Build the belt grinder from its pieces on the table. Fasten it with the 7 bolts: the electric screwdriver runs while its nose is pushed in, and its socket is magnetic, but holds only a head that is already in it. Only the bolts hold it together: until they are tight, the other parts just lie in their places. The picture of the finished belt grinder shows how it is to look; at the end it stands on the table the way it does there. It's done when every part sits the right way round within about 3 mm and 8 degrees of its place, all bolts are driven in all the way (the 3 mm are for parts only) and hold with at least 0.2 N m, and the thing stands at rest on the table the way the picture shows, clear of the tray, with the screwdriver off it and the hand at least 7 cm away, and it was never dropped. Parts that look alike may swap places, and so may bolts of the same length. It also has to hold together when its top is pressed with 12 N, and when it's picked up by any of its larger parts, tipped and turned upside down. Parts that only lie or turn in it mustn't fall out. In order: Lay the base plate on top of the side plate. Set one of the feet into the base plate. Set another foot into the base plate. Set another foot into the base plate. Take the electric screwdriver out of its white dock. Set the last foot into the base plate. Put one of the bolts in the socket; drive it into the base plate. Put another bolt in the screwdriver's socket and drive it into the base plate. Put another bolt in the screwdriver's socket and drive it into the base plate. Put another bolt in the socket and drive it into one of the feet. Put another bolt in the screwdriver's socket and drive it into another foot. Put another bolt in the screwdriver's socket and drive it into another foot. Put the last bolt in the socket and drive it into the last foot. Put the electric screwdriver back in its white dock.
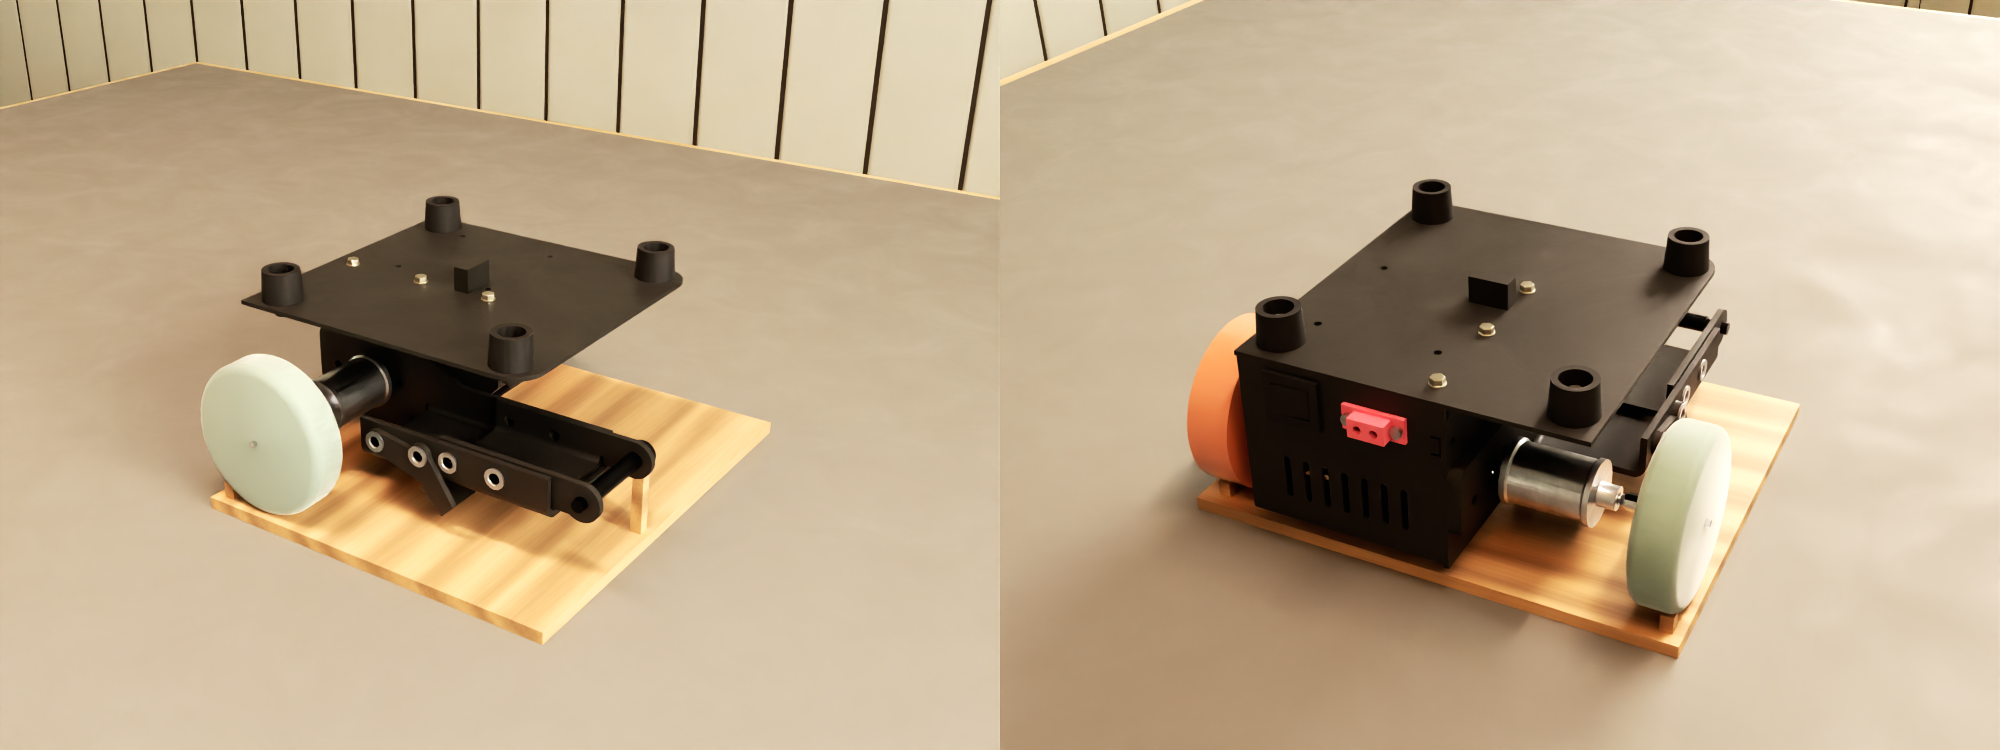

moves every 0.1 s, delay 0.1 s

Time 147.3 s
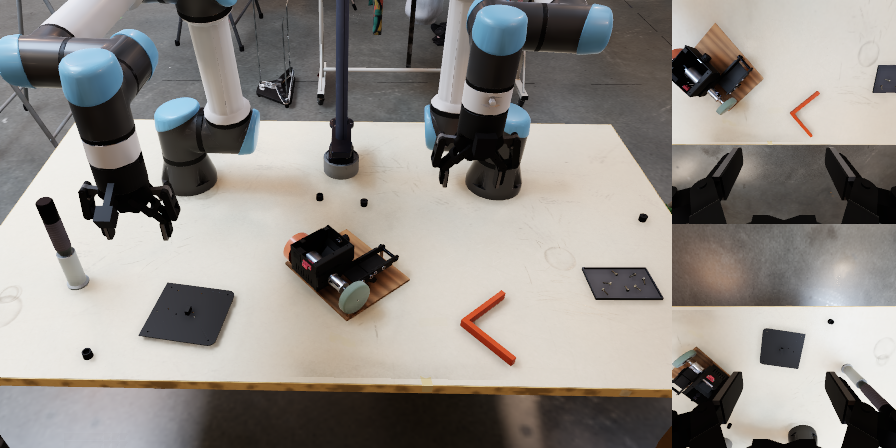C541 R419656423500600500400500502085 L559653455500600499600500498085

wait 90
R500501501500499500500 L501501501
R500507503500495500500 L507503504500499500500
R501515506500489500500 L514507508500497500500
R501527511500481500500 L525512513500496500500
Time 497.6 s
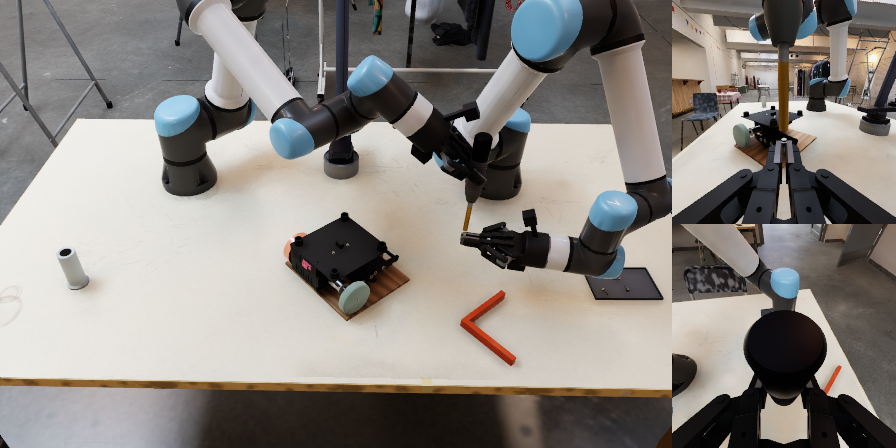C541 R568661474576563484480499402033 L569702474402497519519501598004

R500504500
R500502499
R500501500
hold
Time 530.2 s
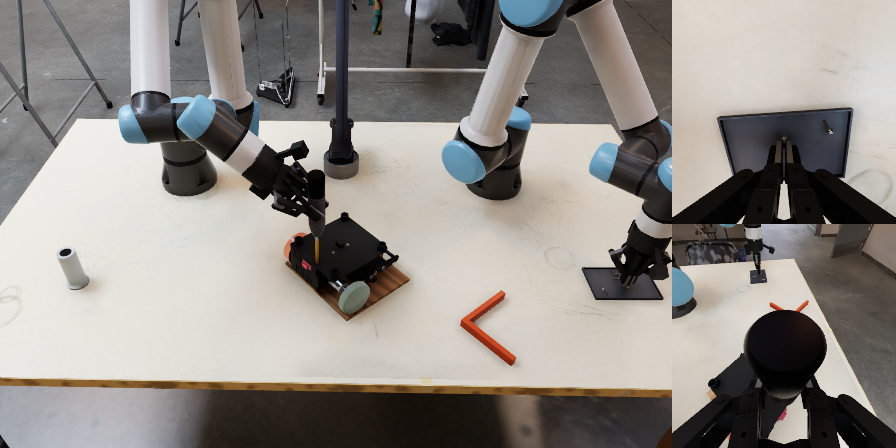C541 R491675465576563484481499402033 L660728469499600503400499508002

R509482501 L478484501501513513500
R517481502 L469488502501518518500
R526481503 L464491501500520522500
R533482504 L462492501498521524500
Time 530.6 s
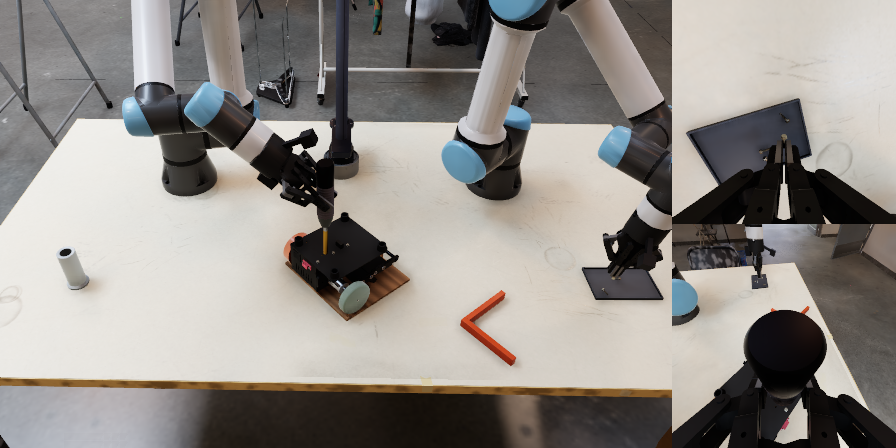C541 R497668466576563485481500402033 L650721470481598506407480529002

R537482505 L461492501496521525500
R539485505 L460491501495520525500
R541489505 L460491501493520526500
R541493505 L462491501491519526500
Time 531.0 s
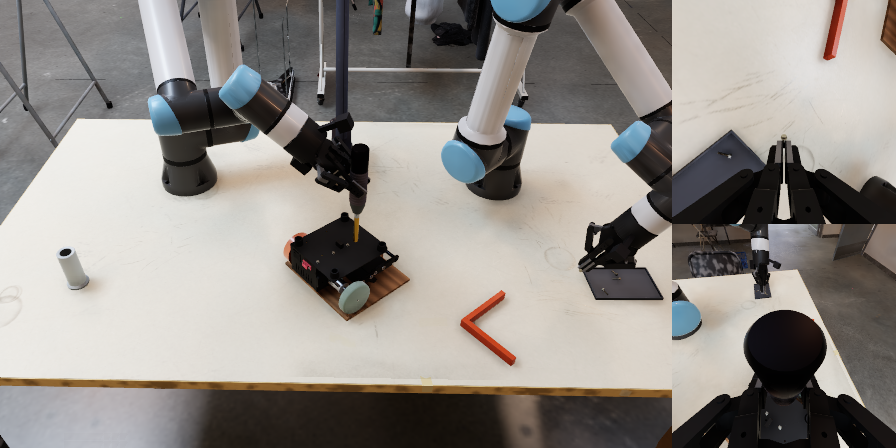C541 R513662468576563485481499402033 L633717470451586511432454557002

R542495506 L461491501490517526500
R543496506 L461490501489516526500
R542497505 L462491501487515527500
R542498505 L461491501486513527500
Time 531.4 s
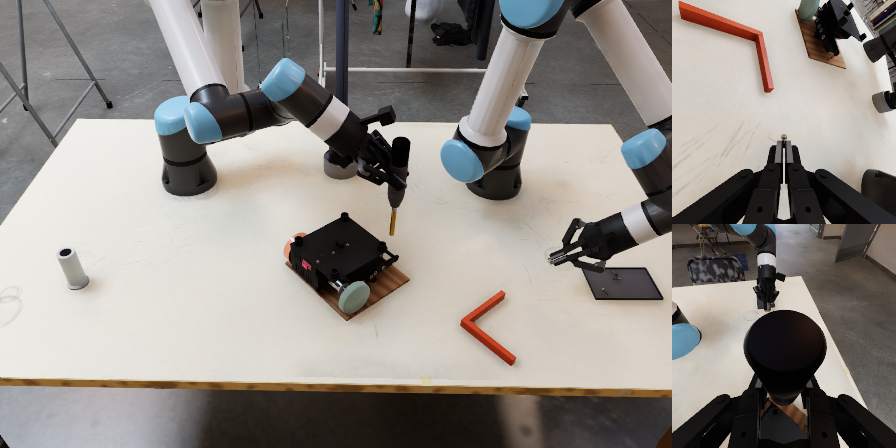C541 R532660470576564485481499402033 L616713471426566516469447579002

R542497505 L461492501485512527500
R542496505 L462491501484510527500
R543494505 L462491501483508527500
R542492504 L461491500483507527500
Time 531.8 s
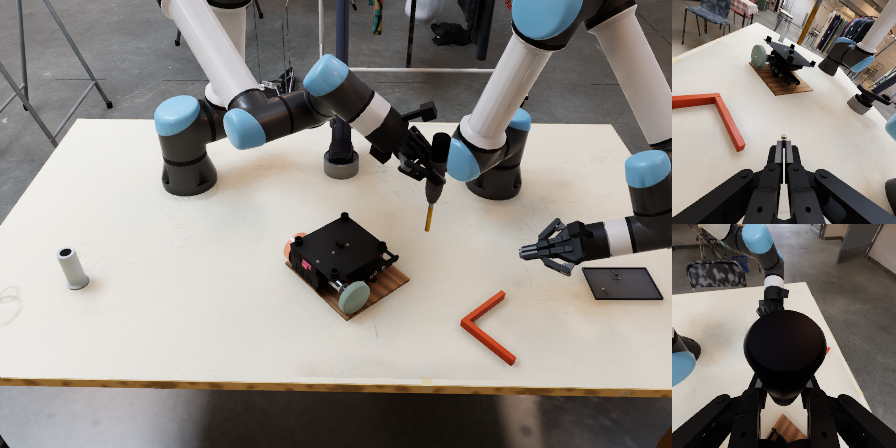C541 R551659472576563485481500402033 L599710471409537518503462592002

R538492504 L462491501482505527500
R531494503 L463491502483503526500
R521497502 L464491503486501522500
R510500501 L467492503490500515500
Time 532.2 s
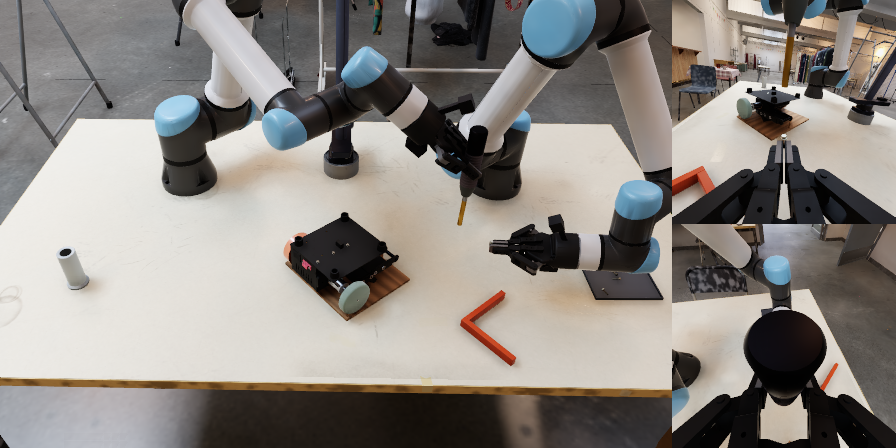C541 R566656474576563485481499402033 L582706472402507519519491598002

R504502501500500499500 L470494503494499509500
R501502500 L476495504
R499503500 L483496503
R499503500 L490497502
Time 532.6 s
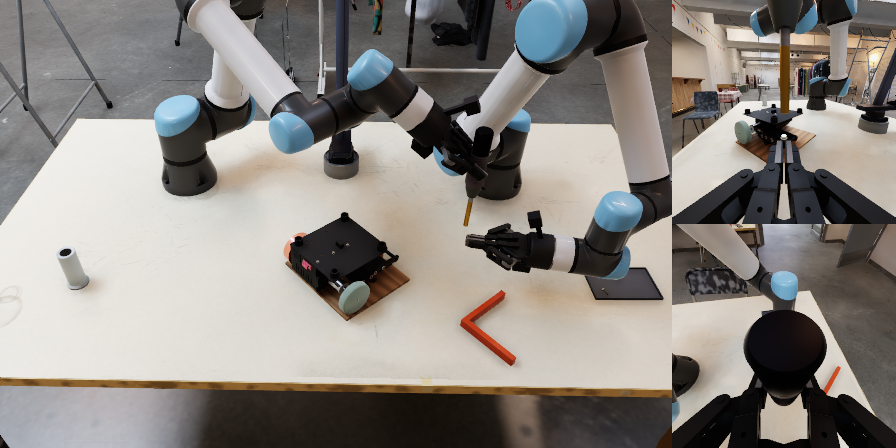C541 R568657474576563484481499402033 L571703474402497519519500598002

L495499501500500501500
R500500500
R500500500
L500500500500500499509
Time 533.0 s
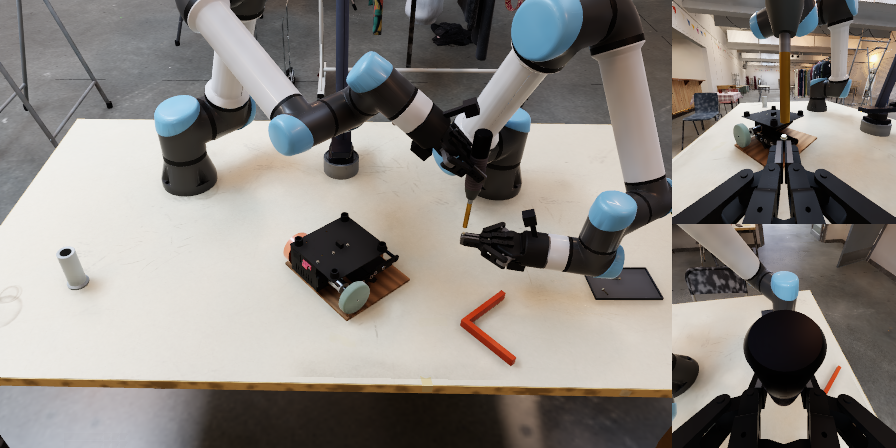C541 R568658474576563485481499402033 L569702474402497519519500598002

hold
hold
hold
hold
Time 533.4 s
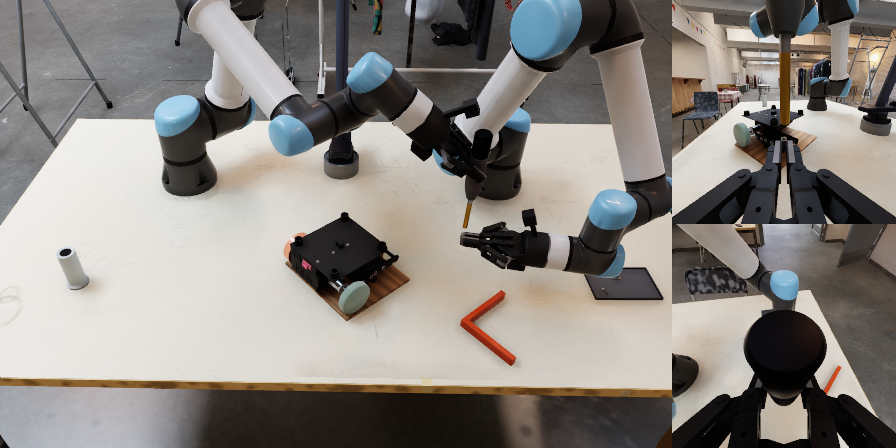C541 R568659474576563485481499402033 L569702474402497519519500598004

hold
hold
hold
hold
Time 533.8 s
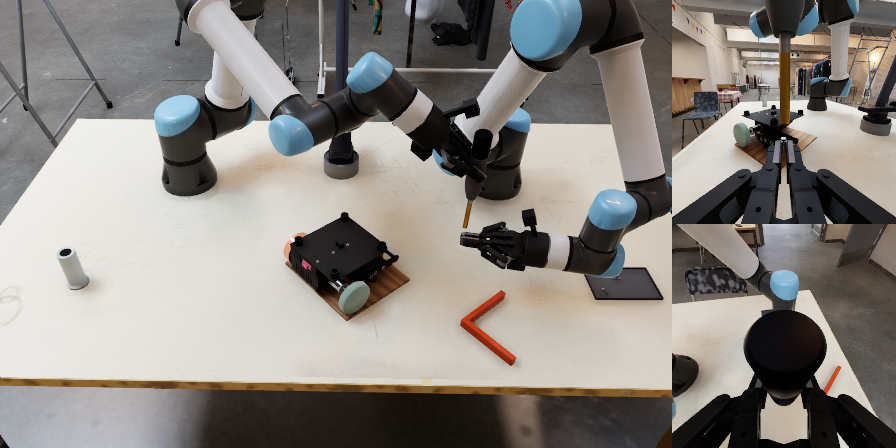C541 R568658474576563485481499402033 L569702474402497519519500598004

hold
hold
hold
hold
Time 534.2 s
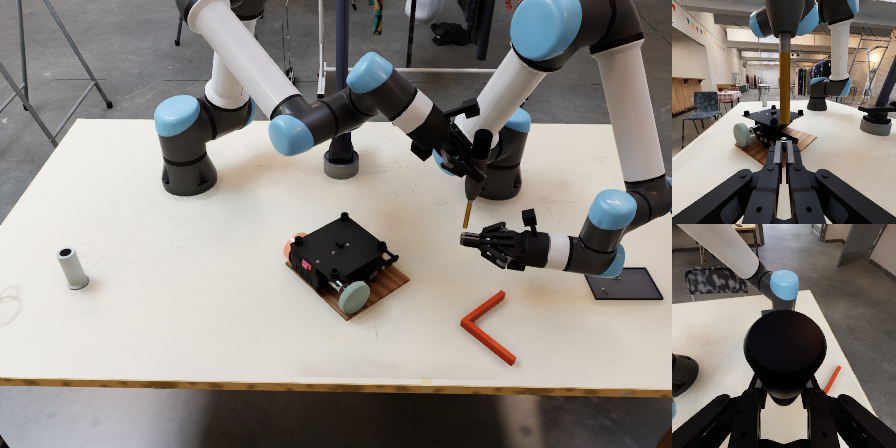C541 R568658474576563485481499402033 L569702474402497519519500598005

hold
hold
hold
hold
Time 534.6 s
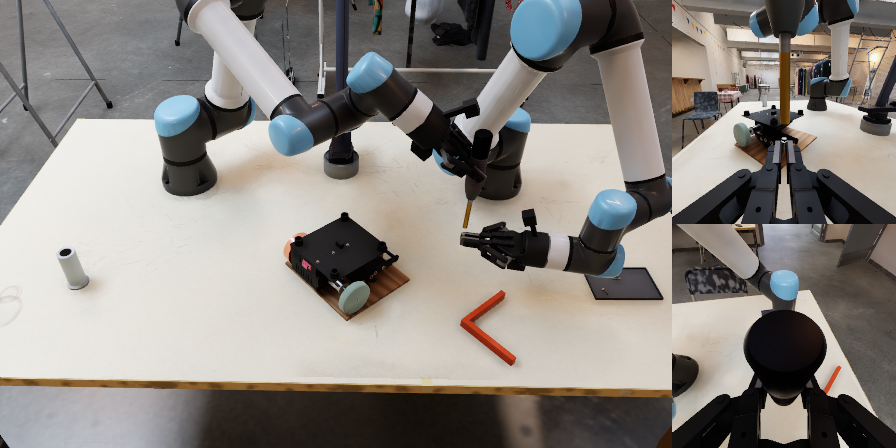C541 R568658474576563485481499402033 L569702474402497519519500598004

hold
hold
hold
hold
hold
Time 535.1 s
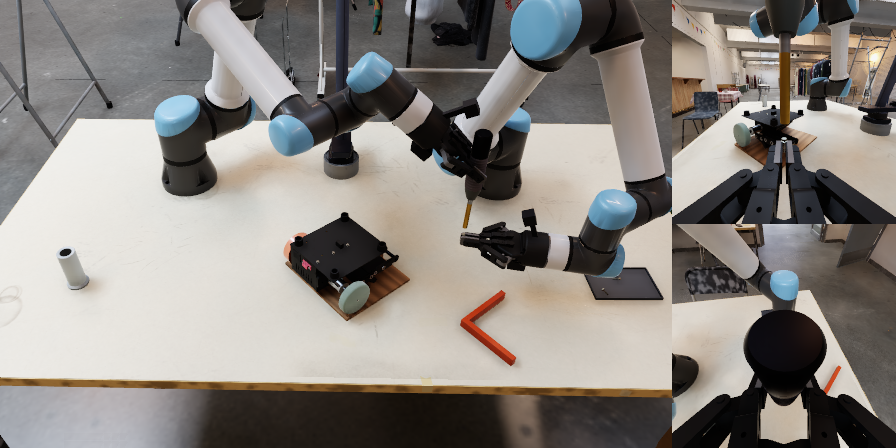C541 R568658474576563485481499402033 L569702474402497519519500598004

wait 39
R500500500
R500502500
R500504500
R500505500
R499505500
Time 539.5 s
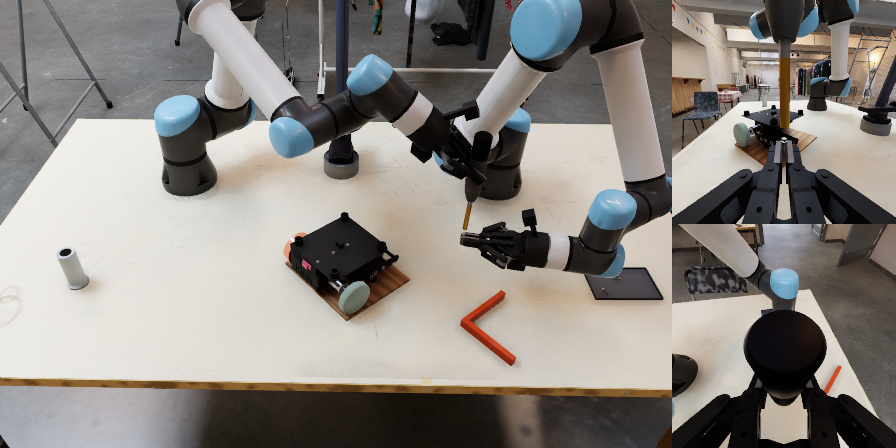C541 R568660474576563484481499402033 L569702474402497519519500598004

R499505500
R500504500
R500503500
R500501500
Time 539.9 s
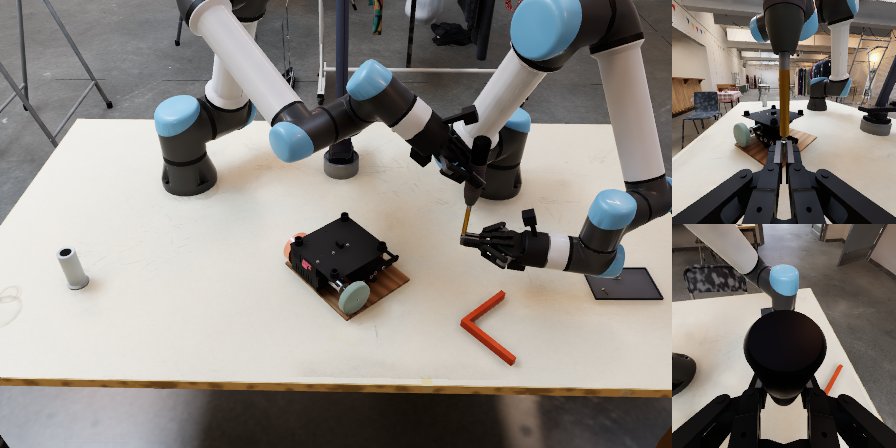C541 R568662474576563485481500402033 L569702474402497519519500598004

R500501500
R500501500
R500501500
L500500500500500500495
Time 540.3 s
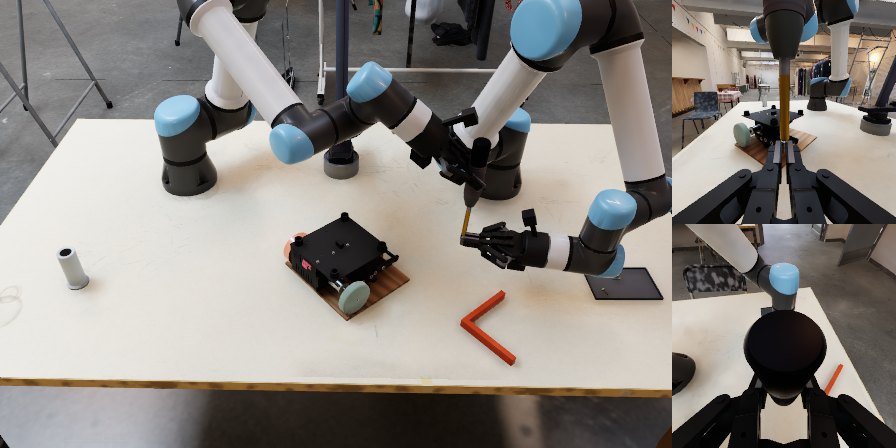C541 R568663474576563484481499402033 L569702474402497519519500598005

R499500500
hold
L500499500
hold
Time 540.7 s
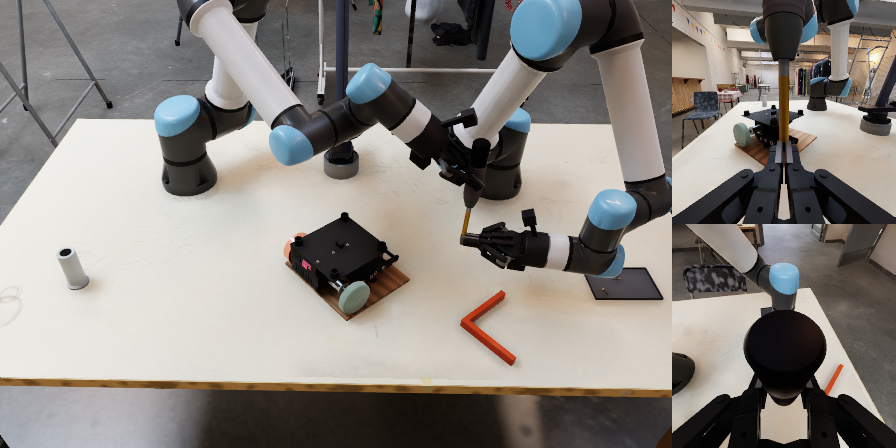C541 R568663474577562484481499402033 L569702474402497519519500598001

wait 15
R500499500
hold
R500498500
hold
hold
hold
hold
hold
hold
hold
hold
hold
hold
hold
hold
hold
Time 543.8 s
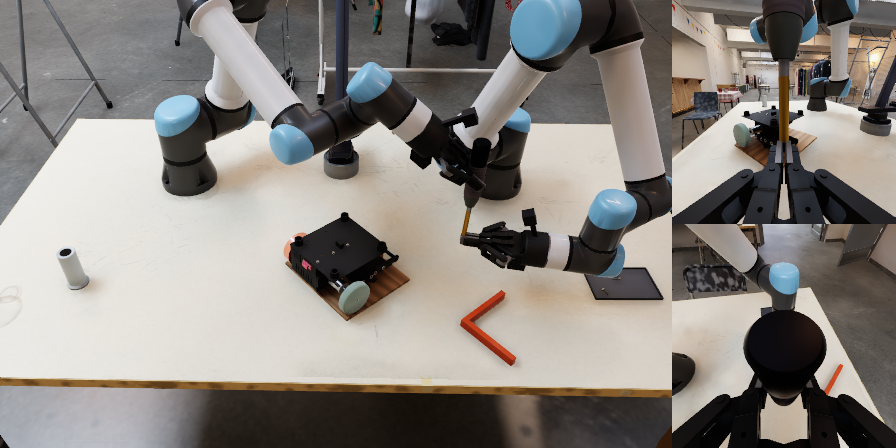C541 R568663474576563485481499402033 L569702474402497519519500598002

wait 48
R499499500
R499500500
hold
L500500500500500500514
R500500500 L501501500500500501503
hold
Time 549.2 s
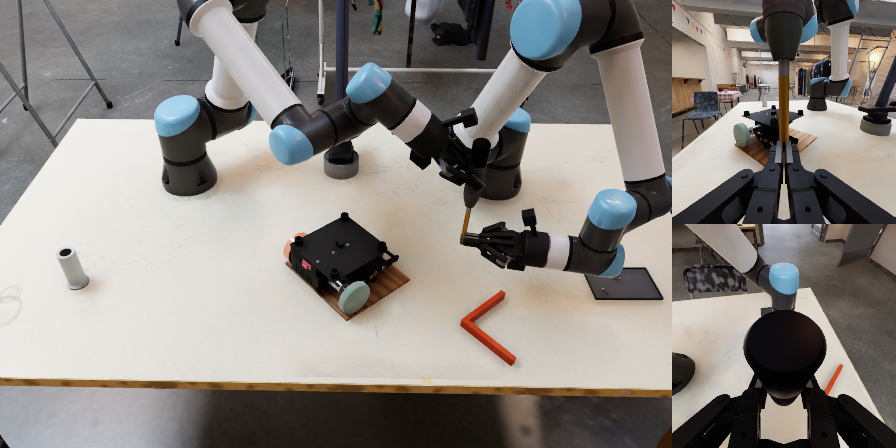C541 R568663474577562485481500402033 L569702474402497519519500598004

L500500500
hold
hold
hold
R500497500 L503500500
